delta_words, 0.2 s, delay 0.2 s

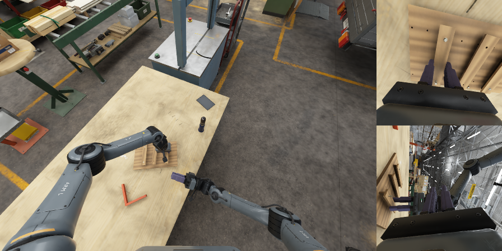R -82 761 55, -92 -27 27, 12 -89 -45, 14. L -160 894 228, 1 100 0, -100 1 -8, 28. Base. Head 0 64. Camera 930, 0 90 44, 100 0 0

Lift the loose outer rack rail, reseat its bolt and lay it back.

R right 0 open 1 L down 1 close 28 B500500500 E501500
